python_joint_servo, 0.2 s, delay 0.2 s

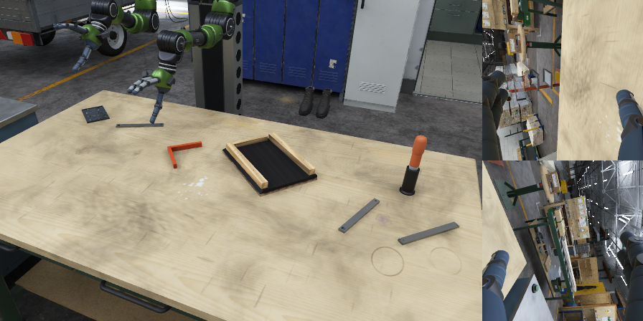R joints -11 13 102 -4 -70 14, 741 -131 379, 100 0 -8, 8 -12 99, 126, tips 0 -75 146, 12 74 147, -12 74 146. L joints -2 24 75 3 -77 -5, 780 185 236, 88 -11 -47, -46 5 -89, 126, tips 0 75 146, 12 -74 146, -12 -73 147. Torso joints 727. Base. Camera 1740 956 764, -78 -34 -53, -40 92 0
right.servo_j([-0.186, 0.234, 1.788, -0.069, -1.218, 0.245])
right.gripper.move(0.126)
right.move_thumb(0.000, -0.075, 0.146)
right.move_index(0.012, 0.074, 0.147)
right.move_middle(-0.012, 0.074, 0.146)
left.servo_j([-0.028, 0.426, 1.316, 0.045, -1.351, -0.090])
left.gripper.move(0.126)
left.move_thumb(0.000, 0.075, 0.146)
left.move_index(0.012, -0.074, 0.146)
left.move_middle(-0.012, -0.073, 0.147)
torso.move(0.727)
base.move(0.000, 0.000, 0.000)

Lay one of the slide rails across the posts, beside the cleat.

right.servo_j([-0.175, 0.217, 1.750, -0.013, -1.170, 0.546])
right.move_middle(-0.012, 0.073, 0.147)
left.servo_j([-0.087, 0.391, 1.334, -0.016, -1.321, -0.329])
left.move_index(0.012, -0.074, 0.147)
left.move_middle(-0.012, -0.074, 0.147)
